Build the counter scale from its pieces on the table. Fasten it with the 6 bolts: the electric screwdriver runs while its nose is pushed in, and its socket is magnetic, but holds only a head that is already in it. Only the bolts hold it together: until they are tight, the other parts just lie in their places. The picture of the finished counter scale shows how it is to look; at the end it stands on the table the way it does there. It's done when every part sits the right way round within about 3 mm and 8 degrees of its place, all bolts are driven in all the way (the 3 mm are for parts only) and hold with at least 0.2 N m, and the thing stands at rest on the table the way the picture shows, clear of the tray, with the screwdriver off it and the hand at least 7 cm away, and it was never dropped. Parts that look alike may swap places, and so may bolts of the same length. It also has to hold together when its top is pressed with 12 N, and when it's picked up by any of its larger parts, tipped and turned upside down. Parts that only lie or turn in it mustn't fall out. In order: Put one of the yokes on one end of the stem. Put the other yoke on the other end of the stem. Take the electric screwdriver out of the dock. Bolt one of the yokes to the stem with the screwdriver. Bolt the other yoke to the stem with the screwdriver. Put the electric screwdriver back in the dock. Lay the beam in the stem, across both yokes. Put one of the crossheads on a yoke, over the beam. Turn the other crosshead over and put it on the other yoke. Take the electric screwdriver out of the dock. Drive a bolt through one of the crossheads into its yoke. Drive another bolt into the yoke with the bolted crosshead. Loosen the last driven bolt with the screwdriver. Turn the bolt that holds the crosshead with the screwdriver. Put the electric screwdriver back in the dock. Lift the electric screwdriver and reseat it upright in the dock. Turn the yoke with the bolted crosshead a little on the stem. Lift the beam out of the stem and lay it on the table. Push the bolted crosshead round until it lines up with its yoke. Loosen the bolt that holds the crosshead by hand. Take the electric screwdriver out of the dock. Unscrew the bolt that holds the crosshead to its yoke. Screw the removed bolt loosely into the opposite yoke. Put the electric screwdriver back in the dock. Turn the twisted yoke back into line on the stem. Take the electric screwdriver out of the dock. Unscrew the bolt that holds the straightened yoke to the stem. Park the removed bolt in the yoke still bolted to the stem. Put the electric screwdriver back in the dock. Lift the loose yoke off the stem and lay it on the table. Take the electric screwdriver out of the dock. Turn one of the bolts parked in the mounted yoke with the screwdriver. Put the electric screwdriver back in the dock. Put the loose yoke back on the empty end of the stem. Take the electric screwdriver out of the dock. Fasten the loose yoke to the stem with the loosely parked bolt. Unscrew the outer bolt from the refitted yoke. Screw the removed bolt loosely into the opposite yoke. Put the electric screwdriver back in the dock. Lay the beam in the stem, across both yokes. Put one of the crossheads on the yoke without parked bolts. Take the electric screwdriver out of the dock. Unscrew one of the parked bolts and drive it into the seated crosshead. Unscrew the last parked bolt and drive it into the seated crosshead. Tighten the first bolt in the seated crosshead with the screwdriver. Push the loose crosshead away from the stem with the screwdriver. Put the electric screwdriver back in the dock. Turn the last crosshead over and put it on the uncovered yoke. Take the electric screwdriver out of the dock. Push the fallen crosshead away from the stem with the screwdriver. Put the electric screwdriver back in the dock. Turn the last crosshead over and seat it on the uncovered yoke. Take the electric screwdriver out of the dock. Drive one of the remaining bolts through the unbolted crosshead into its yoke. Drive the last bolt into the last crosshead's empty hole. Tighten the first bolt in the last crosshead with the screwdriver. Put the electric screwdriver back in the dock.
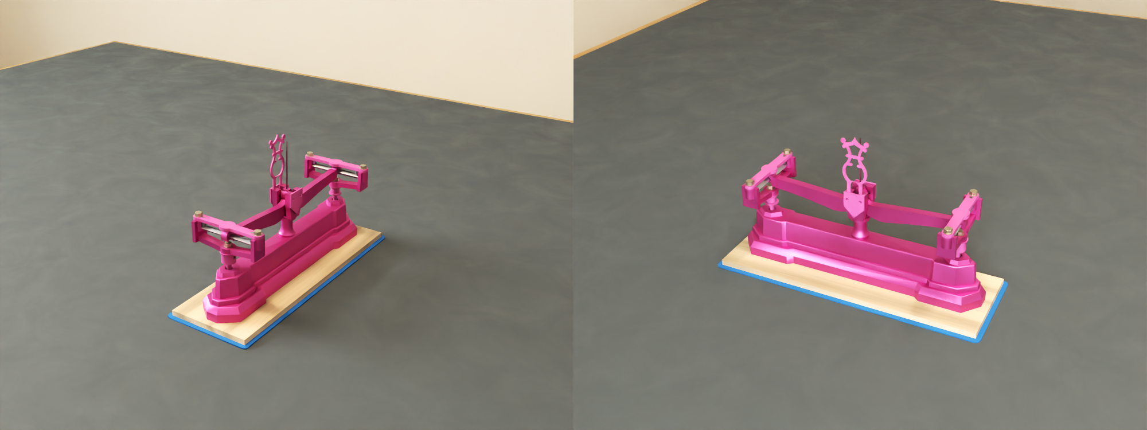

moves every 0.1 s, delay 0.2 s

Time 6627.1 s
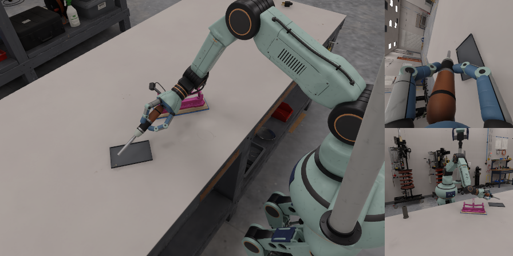C546 R459689426430534437534593511022t500475644i515508642m486507642e536593436

R506511494499506500500
R503504497
hold
hold
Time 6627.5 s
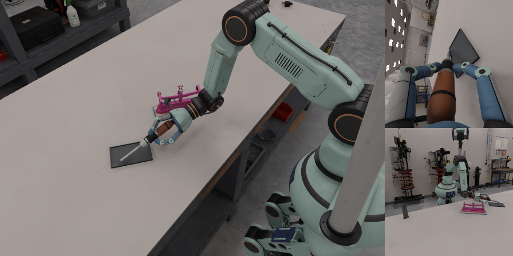C546 R464699422418529450533594500022t500475644i515508642m486507642e534598437

hold
hold
Ri480483484
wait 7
R500500500
hold
hold
hold
hold
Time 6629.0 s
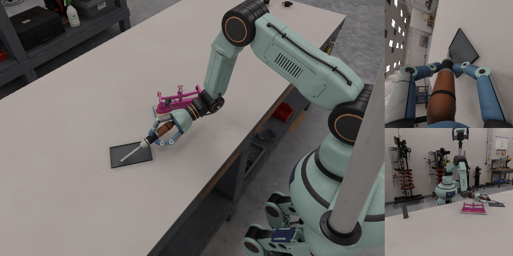C546 R464699422419529450533594501022t500475644i515508642m486507642e534598437

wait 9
R499500499
R497502498
R496503497
R494504496
R493504496
R494503495
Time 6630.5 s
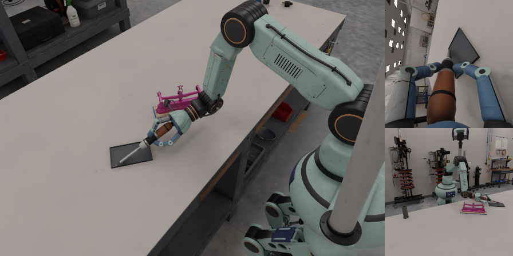C546 R462700421419529450533594501022t500475644i515508642m486507642e533599436

R496501496
R496500497
R496499498501500501500
R496499499503499502500
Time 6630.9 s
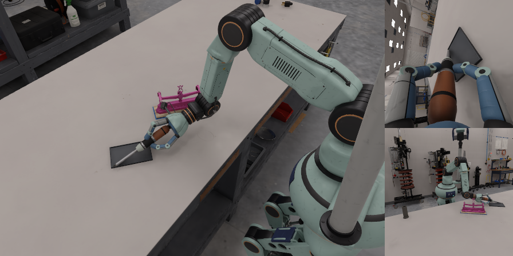C546 R460701419419529450533594500022t500476644i515508642m486507642e532601435

R496500499508497505500
R496500499517493511500
R496500500523490515500
R496500500526489517500
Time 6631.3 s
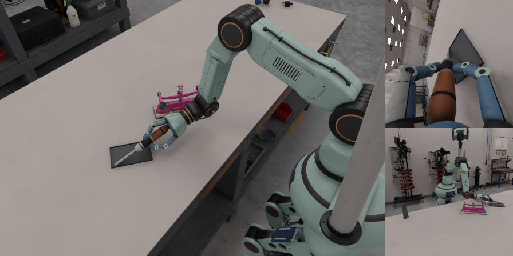C546 R459701419418528450527596510022t500476644i515508642m486507642e531601434

R497500500528488518500
R497500500529488518500
R497500500528488518500
R497499500528488518500
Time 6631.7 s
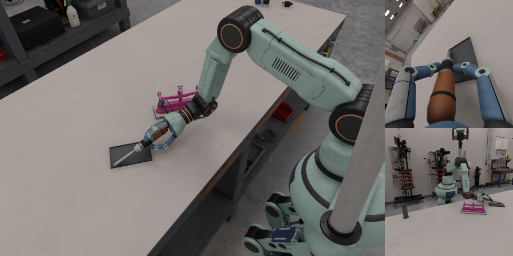C546 R458701420420528447498587549022t500476644i515508642m486507642e531602435

R497499500528488517500
R497499499529488518500
R498498500528488518500
R498498500528488518500
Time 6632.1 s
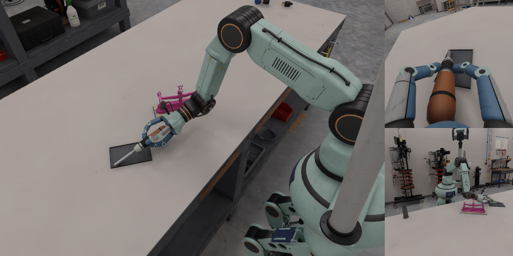C546 R457701420422529445470560574022t500475644i515508642m486507642e531602435

R498498499528488518500
R498498498529487518500i481483485
R498498498529487518500
R498498498528488518500t500527485
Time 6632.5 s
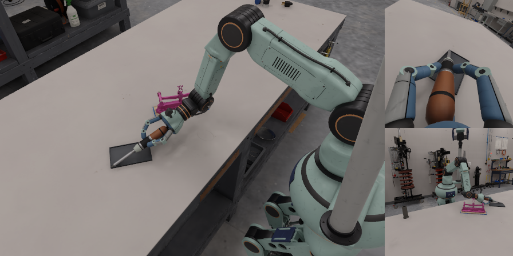C546 R457700420423531444443507582022t500475644i514508642m485507642e532600435

R499499498528488517500
R499499498528488517500
R499498498527488518500
R499498498526489517500
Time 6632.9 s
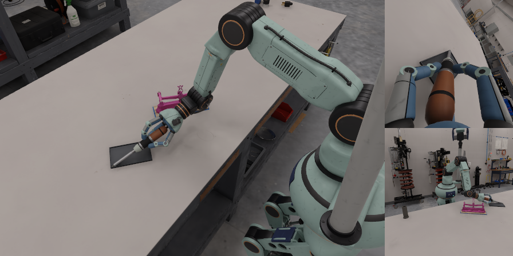C546 R457700420425535444434458563022t500475644i514508642m485507642e532598434

R500498499522491513500
R501497501513494508500t500527486
R503495503506497503500i481483485
R505492506t500528485
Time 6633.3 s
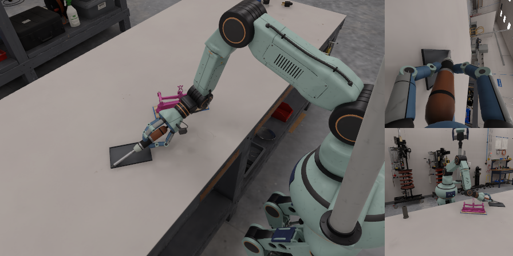C546 R457699420425537445440427533022t500475644i515507642m486507642e532596433

R503488508497499497500t500528484
R497485511491497491500
R490481513487496485500
R483477514486495478500
